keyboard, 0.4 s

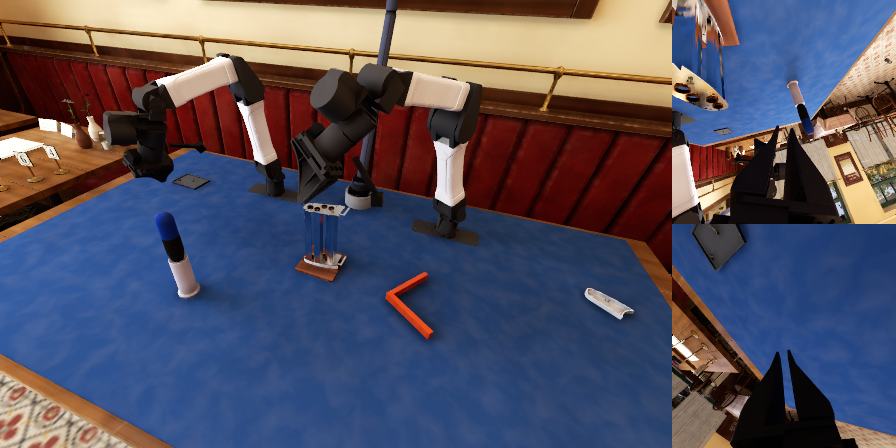R -486 421 793, -45 88 16, 69 46 -56, 11. L -49 311 518, -70 72 1, -41 -39 -82, 14. Camera 560, 2 58 81, 100 -4 0

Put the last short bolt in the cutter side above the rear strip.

R> a44 f29 w67 k3 e12 l10 L> x1
